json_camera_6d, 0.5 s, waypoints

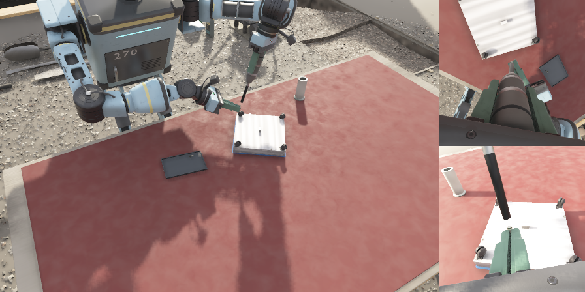R 63 -140 1274, 89 27 37, 15 60 -79, 2. L 119 -268 1185, -27 79 56, -50 38 -78, 36. Base. Camera 909, 1 -72 -70
{"right": {"position": [0.063, -0.140, 1.274], "rotation": [0.440, -0.755, -0.486, 0.149, 0.595, -0.790], "gripper": 0.002}, "left": {"position": [0.119, -0.268, 1.185], "rotation": [0.823, 0.487, -0.291, -0.501, 0.383, -0.776], "gripper": 0.036}, "base": [0.000, 0.000, 0.000]}

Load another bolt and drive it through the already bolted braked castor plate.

{"right": {"position": [0.067, -0.151, 1.267], "rotation": [0.439, -0.755, -0.487, 0.151, 0.597, -0.788], "gripper": 0.000}, "left": {"position": [0.119, -0.269, 1.184], "rotation": [0.823, 0.487, -0.291, -0.501, 0.382, -0.777], "gripper": 0.001}, "base": [0.000, 0.000, 0.000]}
